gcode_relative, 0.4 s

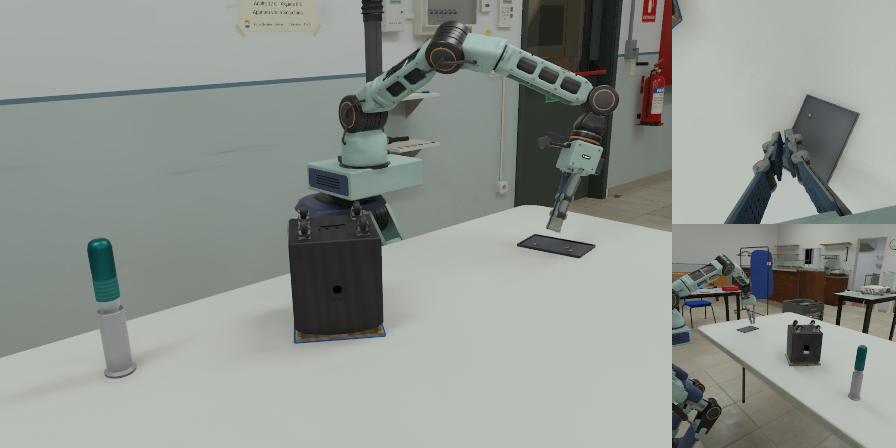R 593 97 831, -6 -38 -92, -75 63 -21, 6. Base. Camera 1323 -1018 1216, -79 55 -28, 58 81 -5

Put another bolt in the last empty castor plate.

G91 G1 X-8.1 Y-62.4 Z30.7 A-10.5 B-9.8 C5.5 S0.0
